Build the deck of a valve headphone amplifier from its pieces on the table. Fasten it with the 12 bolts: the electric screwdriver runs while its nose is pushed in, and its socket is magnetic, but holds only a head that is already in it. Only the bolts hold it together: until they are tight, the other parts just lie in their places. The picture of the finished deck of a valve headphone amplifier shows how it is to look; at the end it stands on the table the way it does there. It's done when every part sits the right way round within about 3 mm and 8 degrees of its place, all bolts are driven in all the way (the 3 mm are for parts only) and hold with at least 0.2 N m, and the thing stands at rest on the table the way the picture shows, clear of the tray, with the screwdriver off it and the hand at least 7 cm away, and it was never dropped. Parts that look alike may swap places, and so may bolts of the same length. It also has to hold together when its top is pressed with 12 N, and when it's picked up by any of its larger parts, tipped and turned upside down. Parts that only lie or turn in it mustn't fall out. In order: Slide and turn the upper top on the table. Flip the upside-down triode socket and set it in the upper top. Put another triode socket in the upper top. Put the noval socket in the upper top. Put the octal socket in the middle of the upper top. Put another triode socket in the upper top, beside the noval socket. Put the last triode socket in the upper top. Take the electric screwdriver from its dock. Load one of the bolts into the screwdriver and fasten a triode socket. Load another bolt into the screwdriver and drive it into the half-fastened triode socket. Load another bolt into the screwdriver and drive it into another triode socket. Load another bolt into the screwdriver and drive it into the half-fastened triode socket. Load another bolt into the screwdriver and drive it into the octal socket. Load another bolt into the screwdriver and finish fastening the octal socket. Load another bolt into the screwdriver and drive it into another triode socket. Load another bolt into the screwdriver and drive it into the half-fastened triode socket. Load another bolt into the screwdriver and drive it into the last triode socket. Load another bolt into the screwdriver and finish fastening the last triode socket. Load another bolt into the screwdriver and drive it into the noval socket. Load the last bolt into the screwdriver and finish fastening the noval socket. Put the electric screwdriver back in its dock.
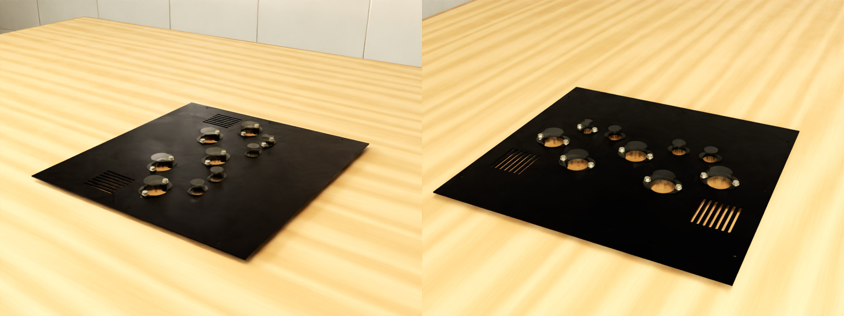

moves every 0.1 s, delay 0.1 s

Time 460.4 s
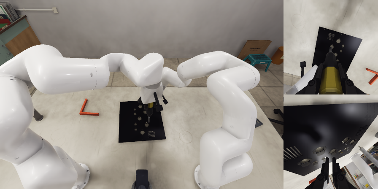C549 R504689381456577454511454412008e566579327 L508647354500600500406500466033e426564291

R493512502499501495500 L497513496
R498509500 L500510498
R499506500500500500500 L500508499
R499505499 L500506500
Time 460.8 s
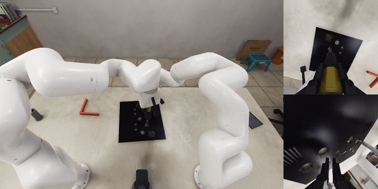C549 R501693381461579453506451413008e562583330 L507653352500600499406499466033e425564290

R500504499 L500505500
R500503500 L500504500
R500505499 L500503500
R500507499
